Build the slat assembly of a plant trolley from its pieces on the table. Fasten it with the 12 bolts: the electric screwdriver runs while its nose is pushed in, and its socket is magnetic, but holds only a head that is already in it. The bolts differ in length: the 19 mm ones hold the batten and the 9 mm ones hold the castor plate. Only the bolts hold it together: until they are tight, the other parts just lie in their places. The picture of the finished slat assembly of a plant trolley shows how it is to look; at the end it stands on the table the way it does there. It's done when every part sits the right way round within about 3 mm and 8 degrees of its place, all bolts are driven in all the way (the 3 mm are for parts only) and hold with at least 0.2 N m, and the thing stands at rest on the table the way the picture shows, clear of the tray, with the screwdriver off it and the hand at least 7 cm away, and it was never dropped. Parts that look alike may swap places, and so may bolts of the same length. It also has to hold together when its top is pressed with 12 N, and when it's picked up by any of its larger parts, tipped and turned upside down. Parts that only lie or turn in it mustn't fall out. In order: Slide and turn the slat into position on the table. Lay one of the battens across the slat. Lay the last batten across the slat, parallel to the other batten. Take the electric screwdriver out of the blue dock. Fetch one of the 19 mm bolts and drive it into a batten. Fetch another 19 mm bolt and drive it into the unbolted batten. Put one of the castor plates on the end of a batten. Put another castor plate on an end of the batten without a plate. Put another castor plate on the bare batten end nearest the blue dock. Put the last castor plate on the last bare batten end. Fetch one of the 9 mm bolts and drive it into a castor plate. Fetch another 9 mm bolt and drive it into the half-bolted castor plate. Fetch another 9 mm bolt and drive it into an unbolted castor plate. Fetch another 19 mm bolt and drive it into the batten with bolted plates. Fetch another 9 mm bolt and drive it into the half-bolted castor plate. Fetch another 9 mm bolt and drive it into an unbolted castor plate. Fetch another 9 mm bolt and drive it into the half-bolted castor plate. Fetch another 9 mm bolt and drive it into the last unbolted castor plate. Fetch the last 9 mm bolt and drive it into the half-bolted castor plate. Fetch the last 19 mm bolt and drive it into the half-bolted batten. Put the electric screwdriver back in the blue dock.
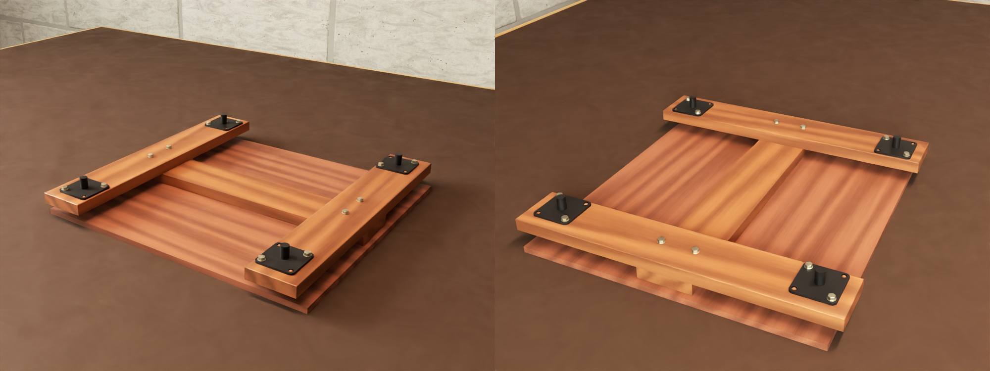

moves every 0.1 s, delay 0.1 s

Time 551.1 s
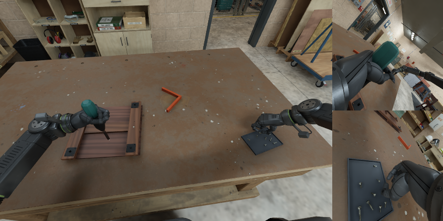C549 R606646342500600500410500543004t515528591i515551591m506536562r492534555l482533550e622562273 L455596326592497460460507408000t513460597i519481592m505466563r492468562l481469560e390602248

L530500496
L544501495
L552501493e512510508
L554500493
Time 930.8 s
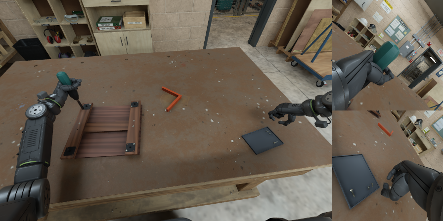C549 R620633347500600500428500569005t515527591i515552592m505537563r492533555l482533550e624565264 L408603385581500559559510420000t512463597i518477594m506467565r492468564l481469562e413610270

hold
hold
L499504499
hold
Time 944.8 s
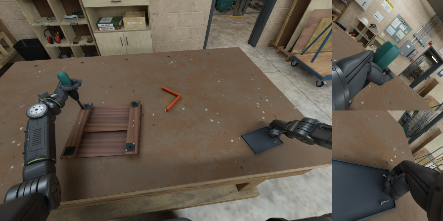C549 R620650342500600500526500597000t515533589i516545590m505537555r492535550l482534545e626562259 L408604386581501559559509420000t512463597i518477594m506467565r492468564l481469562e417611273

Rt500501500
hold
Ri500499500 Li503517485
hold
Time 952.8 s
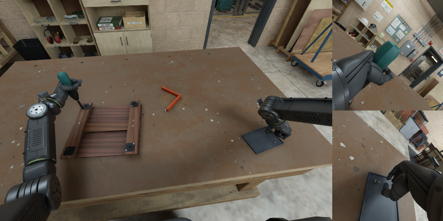C549 R619645339500600500600500494004t514528591i515551592m505537562r492534556l482532550e615554285 L408603386581501559559509420000t512463597i518477595m506467565r492468564l481469562e417611273

R499499501500475500500e513509476
R499498501501475500500 Le503497501
R499499500501474500500e513510474
R500498501501474500500 Le503498501
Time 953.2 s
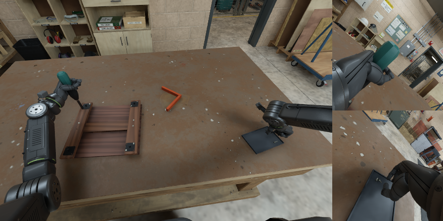C549 R619645340500600500598500521004t514528591i515551592m505537562r492534556l482532550e619556278 L408603386581501559559509420000t512463597i518477594m506467565r492468564l481469562e417611273

R500499501500474500500e510506477 Li504517484
R500499501500474500500
R499499501500474500500
R499498501501474500500
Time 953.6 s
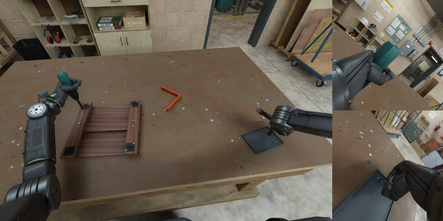C549 R619645341500600500588501548004t514528591i515551592m505537562r492534556l482532550e622557271 L408603386581501559559509420000t512463597i518477594m506467565r492468564l481469562e417611273

R499498501501474500500
R499498500501475500500
R500498500501475500500
R500498500500475500500
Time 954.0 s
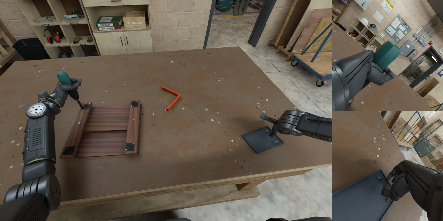C549 R619644341500600500571500571004t514528591i515551592m505537562r492534556l482532550e625558265 L408603386581501559559509420000t512463597i518477594m506467565r492468564l481469562e416611273

R500498501500474500500
R500499501500474500500
R499499501501474500500 Li503517485
R499499501501474500500
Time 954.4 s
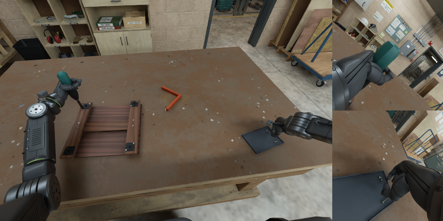C549 R619644341500600500549501587004t514528591i515551592m505537562r492534556l482532550e626558260 L408603386581501559559509420000t512463597i518477594m506467565r492468564l481469562e416611273

R499498501501475500500
R499498501500475500500 Li504519482
R499498501500475500500 Li504519481
R499499501500474500500
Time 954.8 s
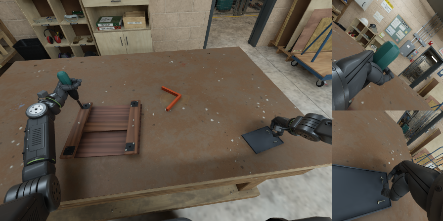C549 R619644342500600500523500597004t514528591i515551592m505537562r492534556l482532550e626558258 L408603386581501559559509420000t511463597i518476595m506467565r492468564l481469562e416611273

R500499501500474500500 Li504518482
R500498501501474500500 Li504517484
R500498501501474500500
R500498502501474500500 Li503517485
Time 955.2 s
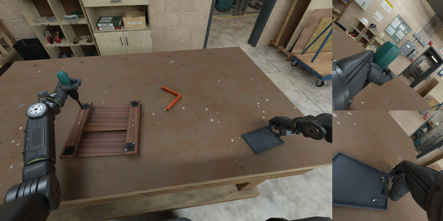C549 R619644342499600499495501600004t514528591i515551592m505537562r492534556l482532550e626558257 L408603386581501559559509420000t512463597i518478594m506467565r492468564l481469562e416611273

R499498502501474500500
R499498502501474500500 Li504518483
R498498502501474500500 Li504519481
R498498502501474500500
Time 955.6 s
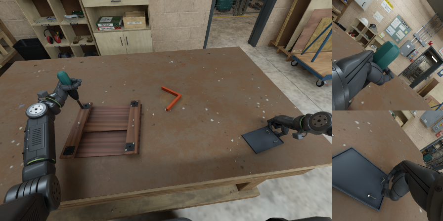C549 R620644342500600499467501595004t514528591i515551592m505537562r492534556l482532550e626558260 L408603386581501559559509420000t511463597i518476596m506467565r492468564l481469562e416611273

R498498501501474500500 Li504518483
R498498501500473500500
R499498501500474500500
R499498501500474500500
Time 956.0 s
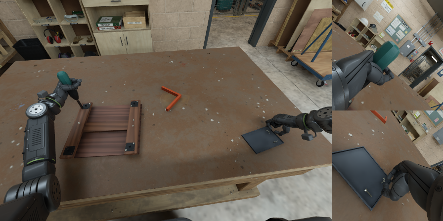C549 R619644342500600500442500582004t514528591i515551592m505537562r492534556l482532550e625559264 L408603386581501559559509420000t512463597i518477595m506467565r492468564l481469562e416611273

R499498501500474500500
R499498501500474500500
R498498502500474500500
R499498502500474500500
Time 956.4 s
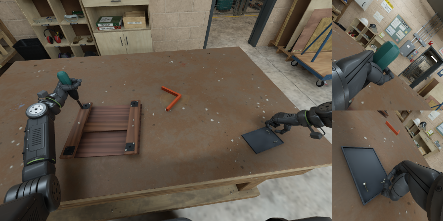C549 R620643343500600500422500562004t514528591i515551592m505537562r492534556l482532550e622561270 L408603386581501559559509420000t512463597i518477595m506467565r492468564l481469562e416611273

R500499501500475500500
R500499501500476500500
R499499501500479500500 Li504517484
R499499501500483500500
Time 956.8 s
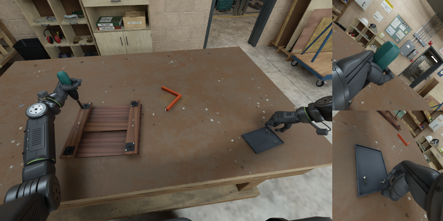C549 R620643343499600500408499538004t514528591i515551592m505537562r492534556l482532550e619563277 L408603386581501559559509420000t512463597i518477594m506467565r492468564l481469562e416611273

R498499500500488500500
hold
hold
hold
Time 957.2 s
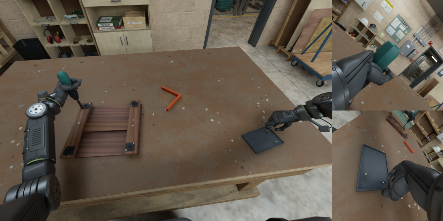C549 R620643343499600500403499523004t514528591i515551592m505537562r492534556l482532550e616565281 L408603385581501559559509420000t512463597i518477594m506467565r492468564l481469562e416611272

R499499500500499499500
hold
hold
Li503517485
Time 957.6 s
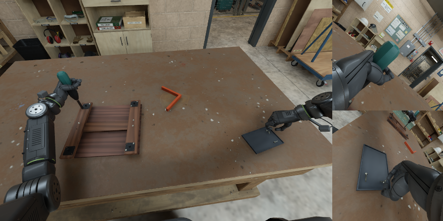C549 R620643343499600500402499522004t514528591i515551592m505537562r492534556l482532550e616565282 L408603385581501559559509420000t512463597i518477594m506467565r492468564l481469562e416611273

hold
hold
Li504519482
hold
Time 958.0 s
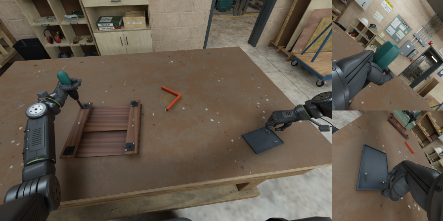C549 R620643344500600500402500522004t514528591i515551592m505537562r492534556l482532550e616565282 L408603385581501559559509420000t511463597i518476596m506467565r492468564l481469562e416611273

hold
hold
hold
hold
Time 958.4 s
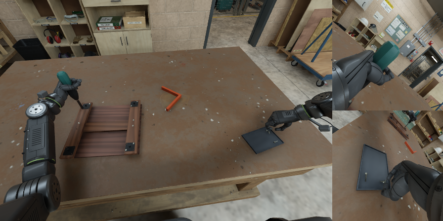C549 R620643344500600500402500522004t514528591i515551592m505537562r492534556l482532550e616565282 L408603385581501559559509420000t511463597i518477595m506467565r492468564l481469562e416611273

R498497500500503500500 Li504518483
R498495501500506500500
R498492502500511500500
R499489503500515500500
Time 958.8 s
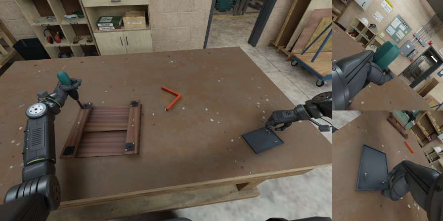C549 R620643344500600500403500524004t514528591i515551592m505537562r492534556l482532550e616565281 L408603385581501559559509420000t512463597i518477595m506467565r492468564l481469562e416611273

R499486504500518500500
R499484505500520500500
R498483505500522500500
R498482506500522500500
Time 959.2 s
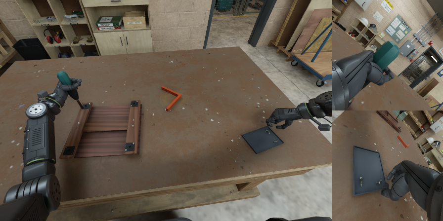C549 R620639345500600500409500541004t514528591i515551592m505537562r492534556l482532550e619562276 L408603385581501559559509420000t512463597i518477595m506467565r492468564l481469562e416611273

R499484505500521500500
R499485505501519500500
R499488504501515500500 Li504517484
R498491503501510501500
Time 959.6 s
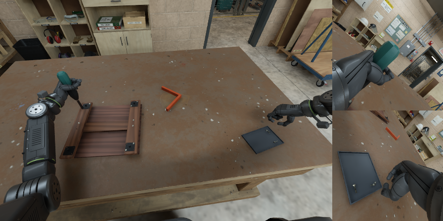C549 R620634347500600500421500561004t514528591i515551592m505537562r492534556l482532550e622559270 L408603386581501559559509420000t512463597i518477594m506467565r492468564l481469562e416611273

R499494501500506501500
hold
hold
hold
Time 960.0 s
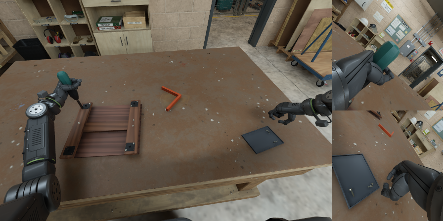C549 R620632348499600500427499568004t514528591i515551592m505537562r492534556l482532550e623558268 L408603386581501559559509420000t512463597i518477594m506467565r492468564l481469562e416611273

hold
hold
hold
Li503517485
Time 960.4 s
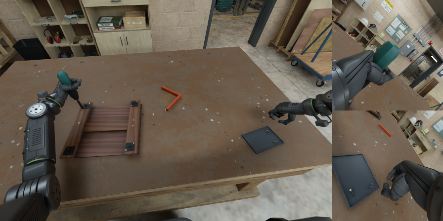C549 R620632348499600500427499568004t514528591i515551592m505537562r492534556l482532550e623558268 L408603386581501559559509420000t512463597i518477594m506467565r492468564l481469562e416611273

hold
hold
Li504519482
hold
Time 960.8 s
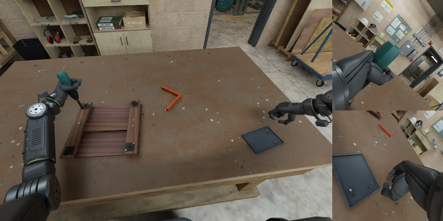C549 R620632348499600500427499568004t514528591i515551592m505537562r492534556l482532550e623558268 L408603386581501559559509420000t511463597i518476596m506467565r492468564l481469562e416611273

hold
hold
hold
hold
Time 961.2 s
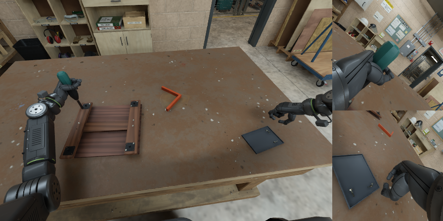C549 R620632348499600500427499568004t514528591i515551592m505537562r492534556l482532550e623558268 L408603386581501559559509420000t511463597i518477595m506467565r492468564l481469562e416611273

hold
Li504518483
hold
hold
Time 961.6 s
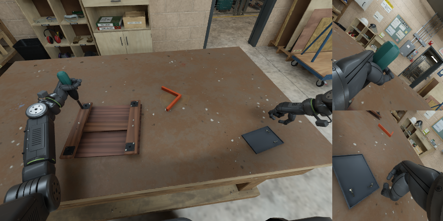C549 R620632348499600500427499568004t514528591i515551592m505537562r492534556l482532550e623558268 L408603386581501559559509420000t512463597i518477595m506467565r492468564l481469562e416611273

hold
hold
hold
hold
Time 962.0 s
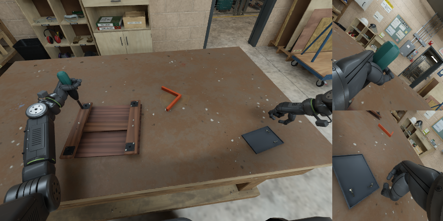C549 R620632348499600500427499568004t514528591i515551592m505537562r492534556l482532550e623558268 L408603386581501559559509420000t512463597i518477595m506467565r492468564l481469562e416611273

hold
hold
Li504517484
hold
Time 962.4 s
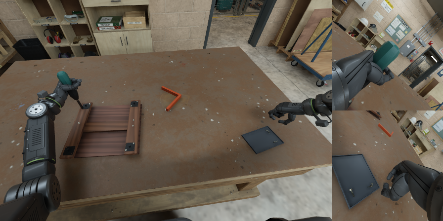C549 R620632348499600500427499568004t514528591i515551592m505537562r492534556l482532550e623558268 L408603386581501559559509420000t512463597i518477594m506467565r492468564l481469562e416611273

hold
hold
hold
hold
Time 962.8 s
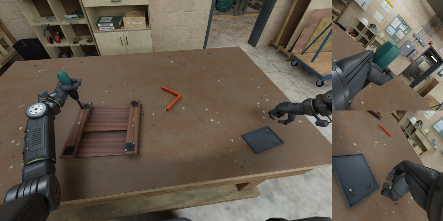C549 R620632348499600500427499568004t514528591i515551592m505537562r492534556l482532550e623558268 L408603386581501559559509420000t512463597i518477594m506467565r492468564l481469562e416611273

hold
hold
Li503517484
hold
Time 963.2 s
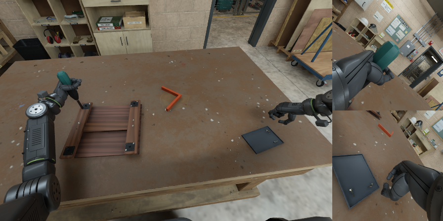C549 R620632348499600500427499568004t514528591i515551592m505537562r492534556l482532550e623558268 L408603386581501559559509420000t512463597i518477594m506467565r492468564l481469562e416611273

hold
hold
R498499500500501499500
R499499499500504499500
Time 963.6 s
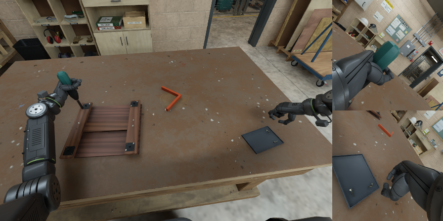C549 R620632348499600500427499568004t514528591i515551592m505537562r492534556l482532550e623558268 L408603386581501559559509420000t512463597i518477594m506467565r492468564l481469562e416611273

R499499498500507500500
R499499497500513500500
R499499496500518500500
R498498496500522500500
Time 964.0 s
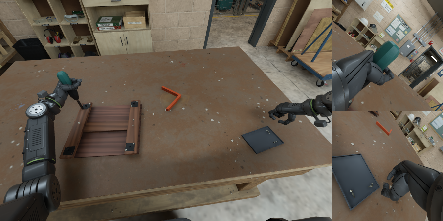C549 R620632347499600500431500573004t514528591i515551592m505537562r492534556l482532550e624558266 L408603386581501559559509420000t512463597i518477594m506467565r492468564l481469562e416611273

R498498496500524500500
R498498496500525500500
R498498496501526500500
R499498495501526500500 Li504517485
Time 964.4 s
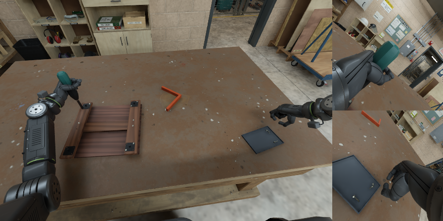C549 R620632346500600499451500587004t514528591i515551592m505537562r492534556l482532550e626557261 L408603386581501559559509420000t512463597i518478594m506467565r492468564l481469562e416611273

R498499496501526500500 Lt511481491
R498500496500526500500
R498500496500526500500 Lt511481492i504519482
R499500496500526500500
